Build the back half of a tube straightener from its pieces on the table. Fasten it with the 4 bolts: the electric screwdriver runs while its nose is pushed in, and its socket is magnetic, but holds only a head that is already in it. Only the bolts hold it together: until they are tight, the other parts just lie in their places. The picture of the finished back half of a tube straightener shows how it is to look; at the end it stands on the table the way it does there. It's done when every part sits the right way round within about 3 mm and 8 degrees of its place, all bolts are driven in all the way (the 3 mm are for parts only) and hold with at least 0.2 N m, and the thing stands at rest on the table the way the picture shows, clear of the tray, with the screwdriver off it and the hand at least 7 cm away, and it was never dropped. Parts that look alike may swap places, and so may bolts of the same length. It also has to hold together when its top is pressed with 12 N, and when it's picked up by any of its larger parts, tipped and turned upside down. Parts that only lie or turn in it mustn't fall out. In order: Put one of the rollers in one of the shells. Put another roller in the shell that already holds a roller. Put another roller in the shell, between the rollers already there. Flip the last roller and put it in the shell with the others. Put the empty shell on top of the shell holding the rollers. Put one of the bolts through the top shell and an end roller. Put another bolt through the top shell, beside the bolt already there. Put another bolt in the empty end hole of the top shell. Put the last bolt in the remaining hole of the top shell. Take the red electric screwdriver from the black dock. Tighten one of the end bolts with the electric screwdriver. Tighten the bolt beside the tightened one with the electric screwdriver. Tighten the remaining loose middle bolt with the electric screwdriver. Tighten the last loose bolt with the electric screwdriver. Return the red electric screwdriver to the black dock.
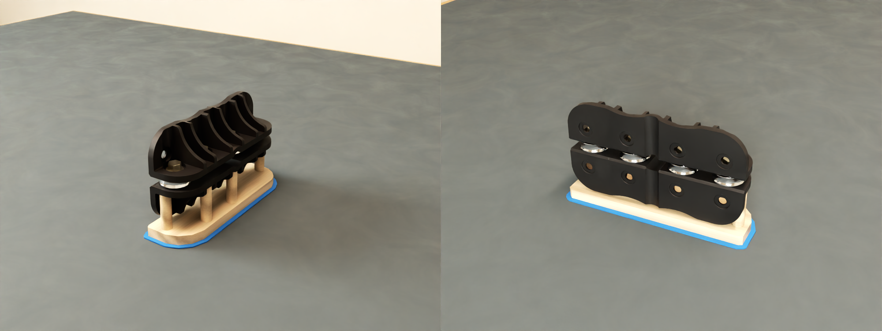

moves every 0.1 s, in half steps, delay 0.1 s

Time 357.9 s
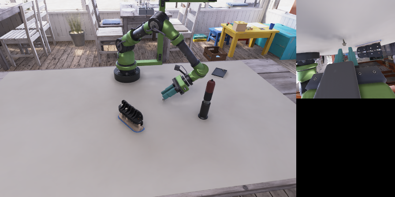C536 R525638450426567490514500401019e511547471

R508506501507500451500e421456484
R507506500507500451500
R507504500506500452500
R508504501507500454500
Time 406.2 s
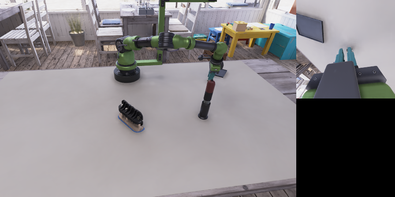C536 R602640504505596528482528406015e526570469

R501498502489564505505e493476505
R501502504487574506500
R499502506489580508500
R497502507490584510500
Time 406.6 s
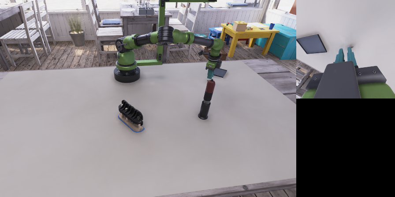C536 R602640505512598513433517428015e525563472

R496504505491584511500e513482530
R495504506493582515500
R493504507496580515500
R494504509496572512500
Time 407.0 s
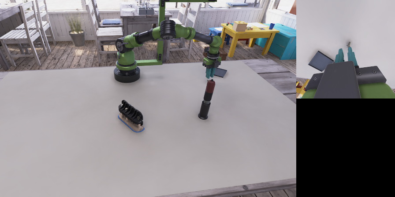C536 R601640506506600502402506479020e528560479

R496506508498558511500
R496514505500540507500e511512509
R497520502501526504500
R498518501
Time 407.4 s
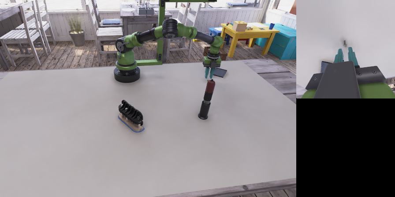C536 R600643507500600501401500512020e531561482

R501514502500504500500
R500510500
R500508500
hold
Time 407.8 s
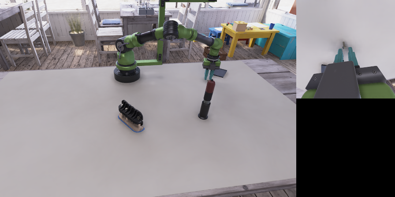C536 R600645508500600500401500513020e532562482

R500502500
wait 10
R502500499
R502500499500500500481
hold
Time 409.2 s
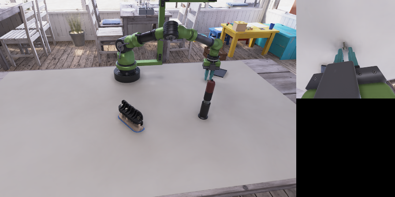C536 R601646507500600500401500513020e532562482

hold
hold
hold
hold
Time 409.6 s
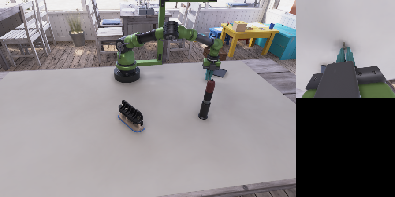C536 R601646507500600501401500513009e532562482

hold
hold
hold
hold
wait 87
